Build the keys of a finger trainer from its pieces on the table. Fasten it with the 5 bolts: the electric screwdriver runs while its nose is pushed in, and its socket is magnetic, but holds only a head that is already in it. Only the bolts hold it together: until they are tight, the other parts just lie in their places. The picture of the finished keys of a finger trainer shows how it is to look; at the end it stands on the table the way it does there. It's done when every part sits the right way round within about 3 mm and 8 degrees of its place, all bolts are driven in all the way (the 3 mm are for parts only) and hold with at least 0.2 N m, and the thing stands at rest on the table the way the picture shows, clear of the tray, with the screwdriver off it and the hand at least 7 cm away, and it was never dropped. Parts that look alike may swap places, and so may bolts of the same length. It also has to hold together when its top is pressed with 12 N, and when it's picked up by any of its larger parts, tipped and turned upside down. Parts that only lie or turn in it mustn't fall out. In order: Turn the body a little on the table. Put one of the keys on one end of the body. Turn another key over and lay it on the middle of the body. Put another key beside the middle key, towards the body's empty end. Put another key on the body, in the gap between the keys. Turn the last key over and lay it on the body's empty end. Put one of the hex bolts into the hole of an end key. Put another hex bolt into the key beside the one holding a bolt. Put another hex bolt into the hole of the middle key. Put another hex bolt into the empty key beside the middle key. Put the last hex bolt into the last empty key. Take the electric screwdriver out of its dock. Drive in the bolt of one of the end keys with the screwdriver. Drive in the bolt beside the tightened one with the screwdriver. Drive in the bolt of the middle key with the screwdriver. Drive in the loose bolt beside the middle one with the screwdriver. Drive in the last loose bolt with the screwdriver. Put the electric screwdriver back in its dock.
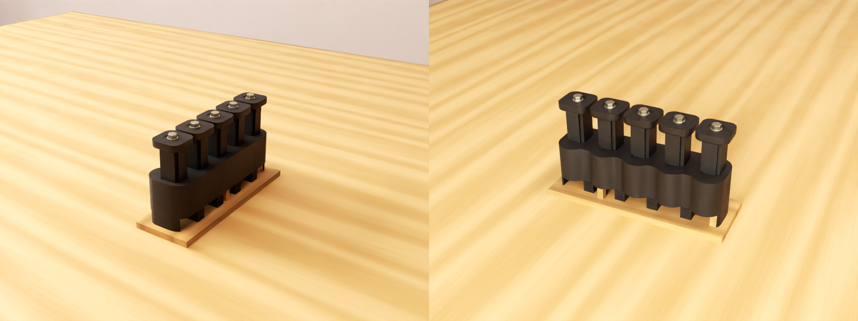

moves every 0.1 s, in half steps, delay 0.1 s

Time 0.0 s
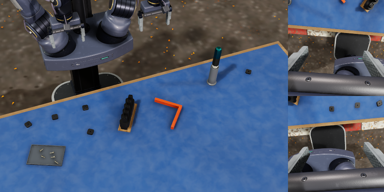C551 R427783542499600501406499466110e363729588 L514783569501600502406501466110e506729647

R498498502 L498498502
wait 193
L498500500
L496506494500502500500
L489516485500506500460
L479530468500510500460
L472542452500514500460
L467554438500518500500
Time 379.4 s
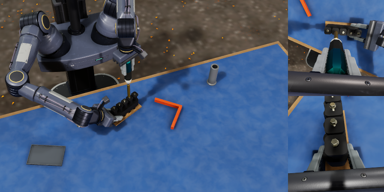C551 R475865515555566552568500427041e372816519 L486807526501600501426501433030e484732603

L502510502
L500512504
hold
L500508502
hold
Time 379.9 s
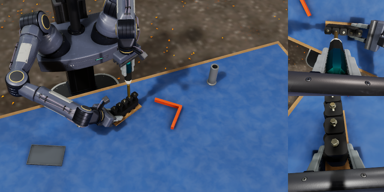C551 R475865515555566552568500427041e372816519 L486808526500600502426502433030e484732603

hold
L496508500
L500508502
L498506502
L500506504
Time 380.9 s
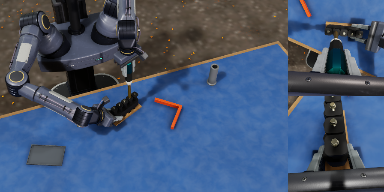C551 R475865515555566552568500427041e372816519 L487809526501600501426501433030e485732603

L500508502
L500508502
hold
L500508502
L500510502
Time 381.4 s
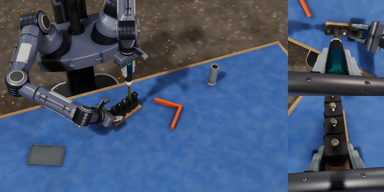C551 R475865515555566552568500427041e372816519 L487809526501600501426501433030e485732603

hold
hold
hold
hold
hold
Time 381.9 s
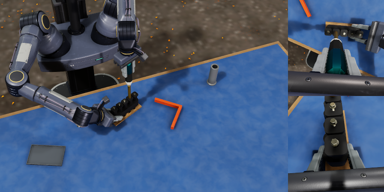C551 R475865515555566552568500427041e372816519 L487810526501600501426501433030e485732603

L500508502
hold
L500510502
hold
hold
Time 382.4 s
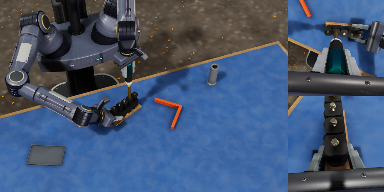C551 R475865515555566552568500427041e372816519 L487810526501600501426502433030e485732603

hold
hold
hold
hold
L498510504
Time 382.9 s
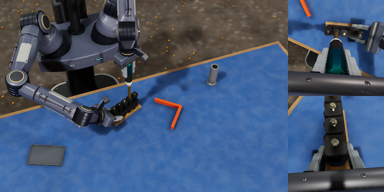C551 R475865515555566552568500427041e372816519 L487810526501600501426501432030e485732603

hold
hold
L500508502
hold
L500510502
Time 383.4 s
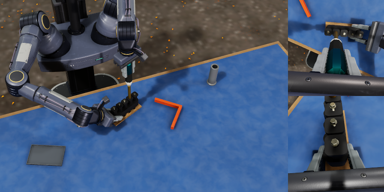C551 R475865515555566552568500427041e372816519 L487810526501600501426501433030e485732603

hold
hold
hold
hold
Le526508498
hold
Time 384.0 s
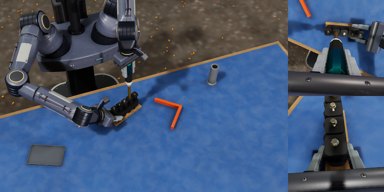C551 R475865515555566552568500427041e372816519 L487810526501600501426502433030e486733603

L500506502
L500492502
L498476502
L494472498
L487472493
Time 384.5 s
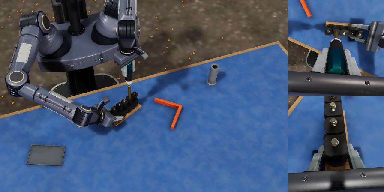C551 R475865515555565552568500427041e372816519 L487808526501600501426501432030e488733603

L476486482
L470496476
L474502482
L485506491
hold
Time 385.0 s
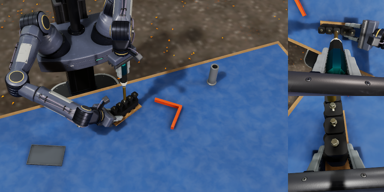C551 R475865515555566552568500427041e372816519 L481806522501600501426501433030e485734600

hold
hold
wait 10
L500500502
L500506502
L500510502
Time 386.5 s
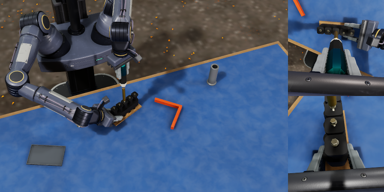C551 R475865515555566552568500427041e372816519 L481807521501600501426501433030e485735599

L498512502
L498512502
hold
hold
L500508502
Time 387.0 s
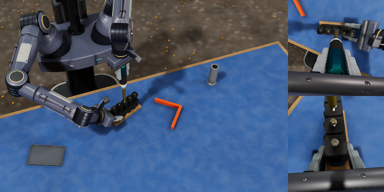C551 R475865515555566552568500427041e372816519 L481808521501600501426502432030e485735599

L500508502
L500506502
L500508502
hold
L500508502
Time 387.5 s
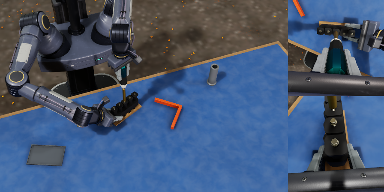C551 R475865515555566552568500427041e372816519 L481809521501600501426501433030e485735598

hold
L500508502
L500508502
L500510502
hold
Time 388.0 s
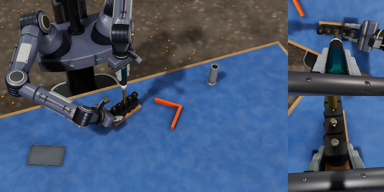C551 R475865515555566552568500427041e372816519 L481809521501600501426501433030e485735598

hold
hold
L500508502
L500510502
hold
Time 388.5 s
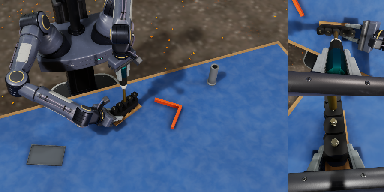C551 R475865515555566552568500427041e372816519 L481810521501600501426501433030e485735598

hold
hold
hold
L498510502
hold
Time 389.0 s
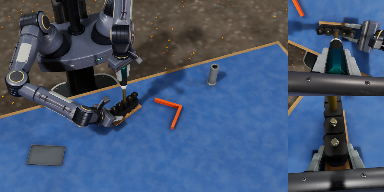C551 R475865515555566552568500427041e372816519 L481810521501600501426501432030e485735598

hold
hold
hold
hold
L500508502
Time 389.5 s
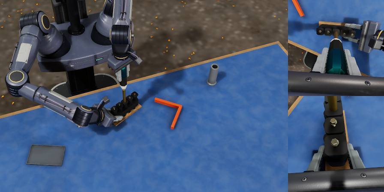C551 R475865515555566552568500427041e372816519 L481810521501600501426502432030e485735598

L500510502
hold
hold
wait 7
Le508502495
L498508502
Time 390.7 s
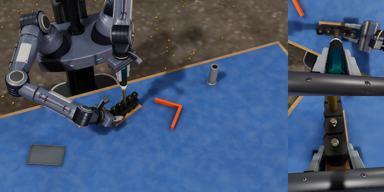C551 R475865515555566552568500427041e372816519 L481810521501600501426501432030e485735598

L500496504
L500480502
L496472500
L490470495
L481480488
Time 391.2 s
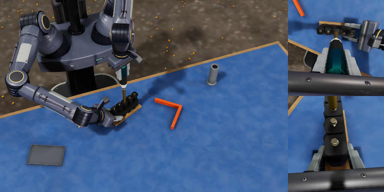C551 R475865515555566552568500427041e372816519 L481807521501600501426501433030e485735598

L470492478
L470502478
L481506486
L494504496
L498500500
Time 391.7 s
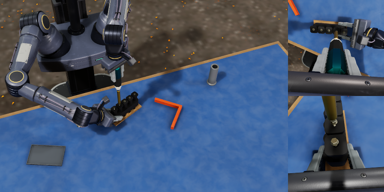C551 R475865515555566552568500427041e372816519 L475806516501600501426501433030e483737594

L498498502
hold
hold
hold
hold
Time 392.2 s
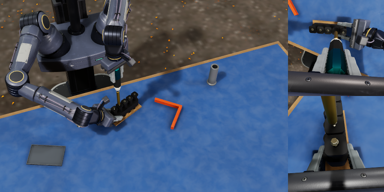C551 R475865515555566552568500427041e372816519 L475807516501600501426501433030e483737594

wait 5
L500498502
L500504504
L502510504
L502512504
L500514504
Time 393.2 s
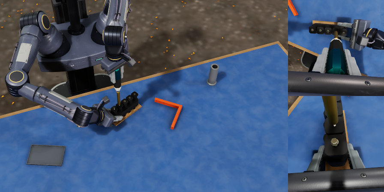C551 R475865515555566552568500427041e372816519 L476808516501600501426501433030e483737594

L500510502
hold
L500508502
L500510504
L500508502
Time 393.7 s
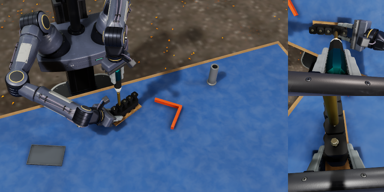C551 R475865515555566552568500427041e372816519 L476809516501600501426501433030e483737594

hold
L500508502
L500508502
L500510502
hold
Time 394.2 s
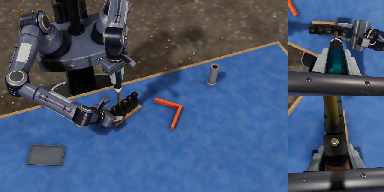C551 R475865515555565552568500427041e372816519 L476809516501600501426501432030e483737593

hold
hold
L500510502
hold
hold
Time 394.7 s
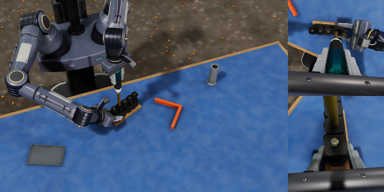C551 R475865515555565552568500427041e372816519 L476809516501600501426501432030e483737593

hold
hold
L498510502
hold
hold
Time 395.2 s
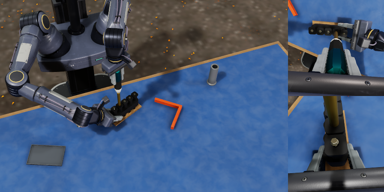C551 R475865515555565552568500427041e372816519 L476810516501600501426502432030e483737593

hold
hold
L500510504
hold
hold
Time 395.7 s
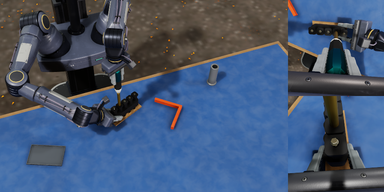C551 R475865515555565552568500427041e372816519 L476810516501600501426501432030e483737593

hold
hold
L500510502
hold
hold
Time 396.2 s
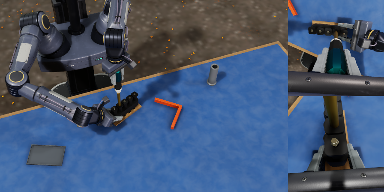C551 R475865515555565552568500427041e372816519 L476810516501600501427501432030e483737593

hold
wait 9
L498502502
L498486502
L496476500
L494472498
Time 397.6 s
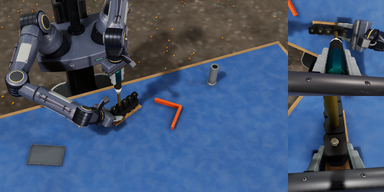C551 R475865515555565552568500427041e372816519 L476809516501600501426502432030e483737593

L485474491
L474488482
L472500478
L479506484
L489504493
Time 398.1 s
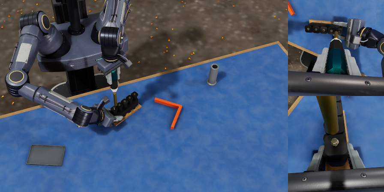C551 R475865515555565552568500427041e372816519 L471806512501600501426501432030e480739590

L496502500
hold
hold
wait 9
L500500502
L500506502
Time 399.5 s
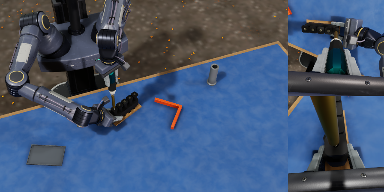C551 R475865515555566552568500427041e372816519 L470807511501600501426501432030e479739589

L500512502
L498514502
hold
hold
L498508504
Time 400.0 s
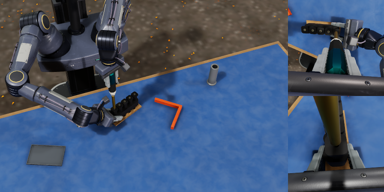C551 R475865515555565552568500427041e372816519 L470808511502600501426502432030e479740589

L500508504
L500508502
hold
L500508500
L500510502
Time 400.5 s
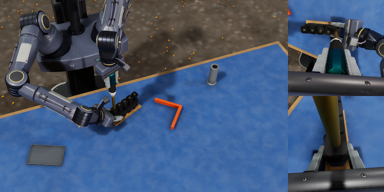C551 R475865515555565552568500427041e372816519 L470809511501600501426501432030e479740589

hold
L498508502
L498508502
hold
L500510502
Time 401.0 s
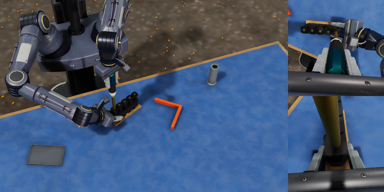C551 R475865515555565552568500427041e372816519 L470809511501600501426502432030e479740589

hold
hold
L498510502
hold
hold
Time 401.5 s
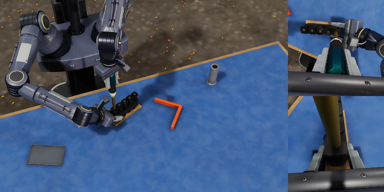C551 R475865515555565552568500427041e372816519 L470810511501600501426501432030e479740588

L500510502
hold
L500510502
L498510502
hold
